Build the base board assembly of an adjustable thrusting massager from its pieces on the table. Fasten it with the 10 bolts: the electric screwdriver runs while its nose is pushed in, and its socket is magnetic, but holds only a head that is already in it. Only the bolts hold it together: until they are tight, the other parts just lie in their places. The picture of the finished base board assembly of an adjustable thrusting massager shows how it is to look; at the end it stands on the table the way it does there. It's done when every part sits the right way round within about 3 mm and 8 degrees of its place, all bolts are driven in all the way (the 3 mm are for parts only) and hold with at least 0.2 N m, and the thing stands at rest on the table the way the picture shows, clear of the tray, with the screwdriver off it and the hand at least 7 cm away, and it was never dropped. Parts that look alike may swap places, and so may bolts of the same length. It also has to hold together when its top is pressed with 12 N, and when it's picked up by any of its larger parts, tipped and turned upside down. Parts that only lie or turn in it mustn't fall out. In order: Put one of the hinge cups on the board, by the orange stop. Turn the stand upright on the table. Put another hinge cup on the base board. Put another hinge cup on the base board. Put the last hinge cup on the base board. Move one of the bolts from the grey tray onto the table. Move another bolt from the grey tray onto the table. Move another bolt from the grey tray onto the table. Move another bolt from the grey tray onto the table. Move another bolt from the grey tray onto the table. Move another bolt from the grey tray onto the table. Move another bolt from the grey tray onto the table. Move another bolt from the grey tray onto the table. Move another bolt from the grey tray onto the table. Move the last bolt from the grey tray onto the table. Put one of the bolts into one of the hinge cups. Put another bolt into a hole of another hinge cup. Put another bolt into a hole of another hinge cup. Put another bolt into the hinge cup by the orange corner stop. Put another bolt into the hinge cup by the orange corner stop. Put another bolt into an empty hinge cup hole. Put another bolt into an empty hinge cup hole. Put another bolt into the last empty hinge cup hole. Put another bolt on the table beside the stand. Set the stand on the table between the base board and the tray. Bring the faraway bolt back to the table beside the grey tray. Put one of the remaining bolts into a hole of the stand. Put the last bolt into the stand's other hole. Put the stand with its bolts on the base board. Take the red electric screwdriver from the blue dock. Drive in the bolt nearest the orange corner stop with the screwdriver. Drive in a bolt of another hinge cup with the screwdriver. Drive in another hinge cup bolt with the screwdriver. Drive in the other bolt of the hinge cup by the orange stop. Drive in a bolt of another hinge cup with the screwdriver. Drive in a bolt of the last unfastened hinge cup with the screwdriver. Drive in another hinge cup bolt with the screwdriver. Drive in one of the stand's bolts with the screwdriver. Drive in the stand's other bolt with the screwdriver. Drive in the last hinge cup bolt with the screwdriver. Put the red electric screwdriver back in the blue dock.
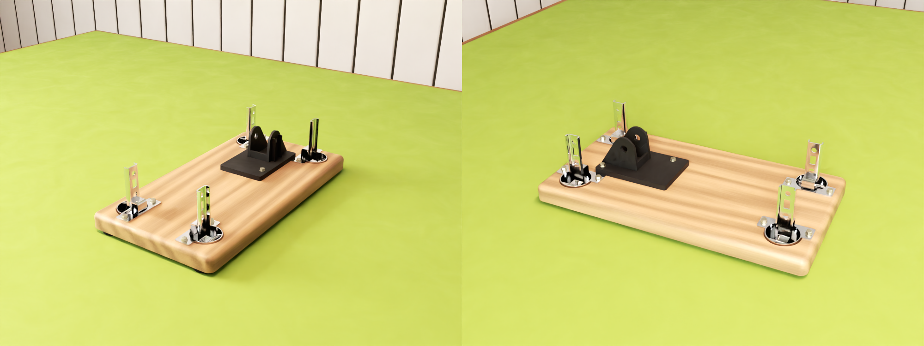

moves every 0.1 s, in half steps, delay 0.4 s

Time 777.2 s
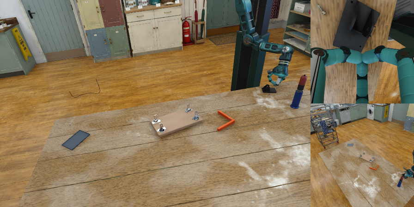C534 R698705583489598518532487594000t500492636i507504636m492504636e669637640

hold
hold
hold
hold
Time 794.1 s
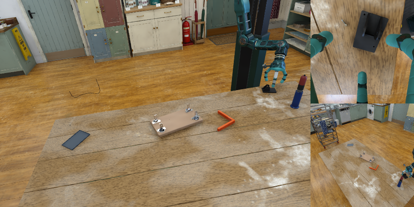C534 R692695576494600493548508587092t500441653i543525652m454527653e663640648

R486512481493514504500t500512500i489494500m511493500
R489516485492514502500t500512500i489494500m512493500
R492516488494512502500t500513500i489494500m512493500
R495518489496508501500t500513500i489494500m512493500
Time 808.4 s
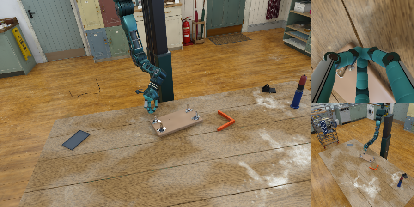C534 R476697525485598485569521569000t500494653i503502651m494503653e464638603

R496502499 B562503540
R498500499500502500500 B559503538
R497500497 B554503535
R494500495500502500500 B550502532
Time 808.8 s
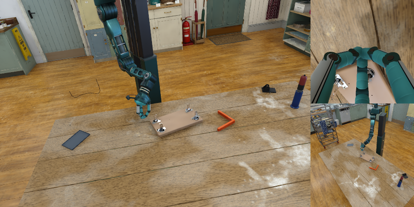C534 R464697513488598483559521578000t500494653i503502651m494503653e441638588

R493500496 B545502528
R491500497500504500500 B540502526
R491500498 B535502522
R493500496500504500500 B530501517
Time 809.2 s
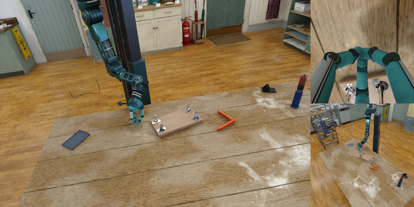C534 R455697501490598482550520584000t500494653i503502651m494503653e424638573

R490500495 B524501512
R488498495500504500500 B517501509
R489498497 B511501506
R491500498499504502500 B505501503
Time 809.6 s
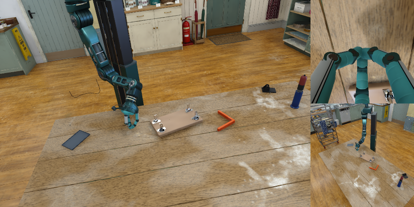C534 R448697492491598482545520587000t500494653i503502651m494503653e412638561

R493500498
R495498497500502500500
hold
hold
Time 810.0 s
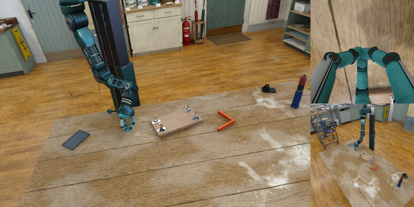C534 R443697486491598482545520587000t500494653i503502651m494503653e407638556

hold
hold
R500500500
hold
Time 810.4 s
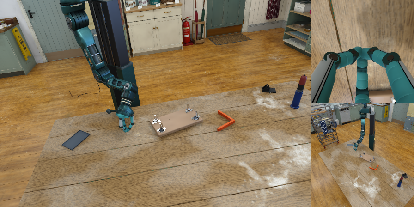C534 R442697486490598482547520586000t500494653i503502651m494503653e406638555

R498500501
R500500500 B500500500
hold
hold
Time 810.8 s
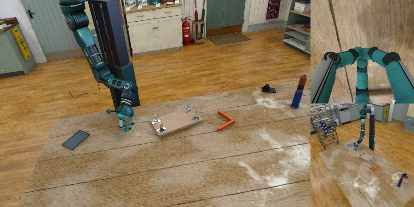C534 R442697486490598482546520586000t500494653i503502651m494503653e406638555

hold
R498500501
R492500500500502500500
R483502499500506500500
R463506496501512498500
R442510495503518495500
R428512497503524495500
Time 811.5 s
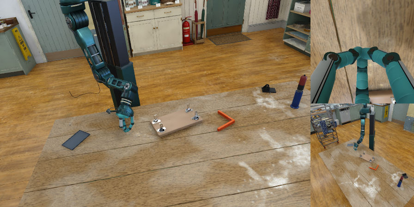C534 R442697486490598482546520586000t500494653i503502651m494503653e406638555

R424512496501526498500
R420512497501526498500
R422510497503526497500
R422512497503526497500
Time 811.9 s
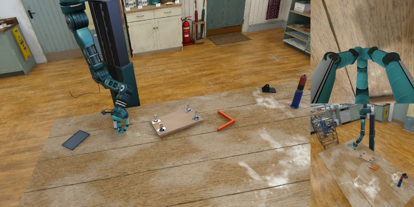C534 R432699486491598485556518581000t500494653i503502651m494503653e403639556

R421512495502528499500
R422512497502528499500
R422512497502526499500
R421514495502526499500
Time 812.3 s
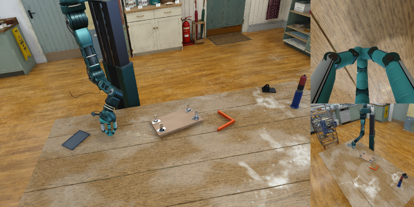C534 R415702485491599488571514569000t500494653i503502651m494503653e397641558

R422514492504526499500
R424510492502526499500
R429508494502524499500
R448508499502518499500
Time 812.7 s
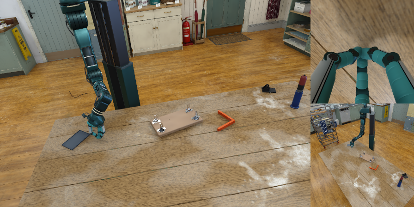C534 R398704484490599492584512553000t500494653i503502651m494503653e393641559

R469508501501510502500
R487512500
R498514501
R502512499500500500500
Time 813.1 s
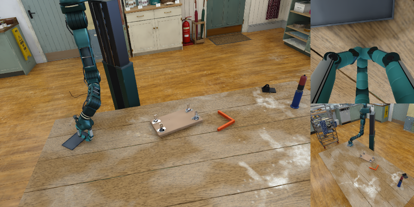C534 R382707483491600496593510537000t500494653i503502651m494503653e390641556

R501506498
R499502498
hold
Rt500510494i492495494m512493492
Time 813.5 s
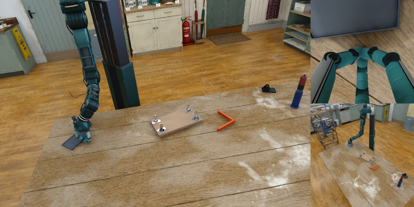C534 R379709483490599496593510534000t500494653i503502651m494503653e390641555

Rt500500497i502501499m502499497
Rt500493499i508505501m495503499
Ri508505502m494503500
hold
hold
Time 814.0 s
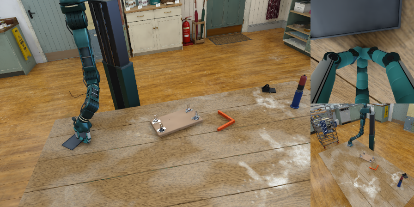C534 R379710483490599496594510534000t500493653i503502651m494503653e390641554

R500496500
R502490501
R515478502
R528470502
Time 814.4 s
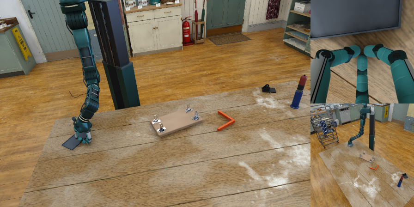C534 R379710483490599496594510534009t500487652i511506652m489507652e390641554

R521478502
hold
hold
hold
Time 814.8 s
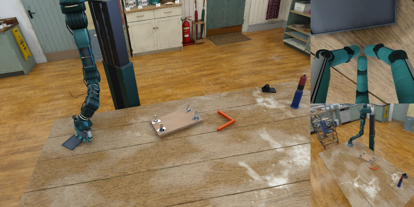C534 R381707483490599496594510534010t500487652i511507652m488507652e390641555

R500500500
hold
hold
hold
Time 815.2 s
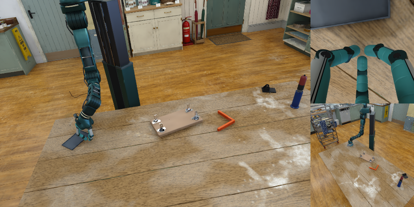C534 R383705483490599496594510534010t500487652i511507652m488507652e391641555

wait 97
B499500499
R498500501500502500500 B495500496
R492500502 B488500490
R487498504500504500500 B480500483
R483498507500506500500 B472501476
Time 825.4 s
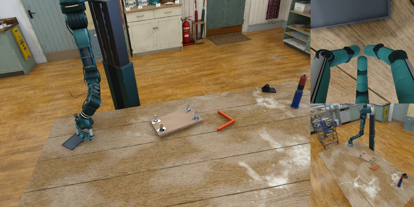C534 R383705483490599496594510534010t500487652i511507652m488507652e391641555

R482498510498506501500 B465501471
R484498509498504501500 B459501467
R485498507500504500500 B454502462
R483500507501504502500 B448502456
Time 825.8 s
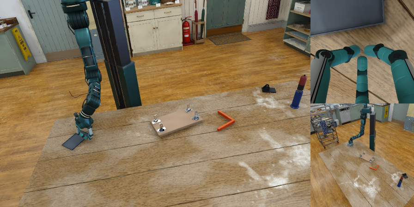C534 R382705487491600497595510530010t500487652i511507652m488507652e393641559

R484500509501504502500 B443502453
R488500508500504500500 B439503449
R490498507500504500500 B435503445
R492498507500504500500 B432504444
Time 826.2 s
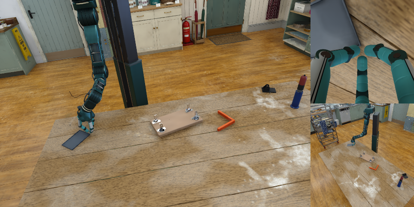C534 R381705503490600498598510516010t500487652i511507652m488507652e402641573

R493500504 B430504442
R495500504500502500500 B429504441
B429504442
R500500500 B429504441
